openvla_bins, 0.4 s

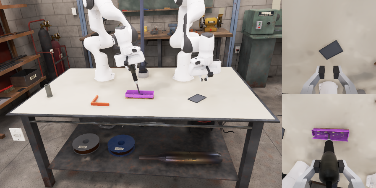R -61 -176 1424, 25 90 36, -95 15 28, 35. L 404 -96 1321, 5 90 44, -99 9 -7, 18. Camera 674, -5 -90 -43

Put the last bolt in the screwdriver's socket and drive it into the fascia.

127 129 129 128 128 128 1 128 128 128 128 128 128 57
